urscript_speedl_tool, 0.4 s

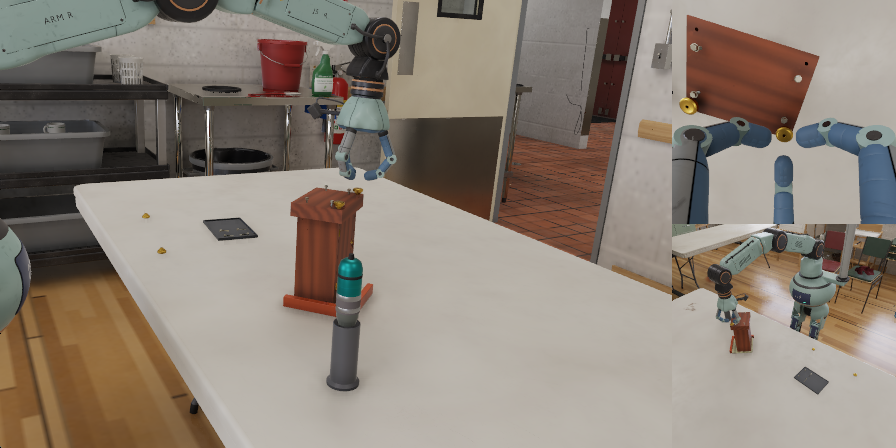R 54 270 1168, -6 100 -7, 54 9 83, 26, tips 0 -21 132, 18 10 132, -18 10 133. Base. Camera 494, 2 29 96, 100 -6 0

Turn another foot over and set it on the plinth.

speedl(in_tool([0.165, -0.035, -0.003, 0.05, 0.00, -0.25]), a=5)
rq_move(255)
set_thumb([0.000, 0.040, -0.023])
set_index([-0.049, -0.027, -0.036])
set_middle([0.049, -0.027, -0.036])
set_base([0.000, 0.000, 0.000])
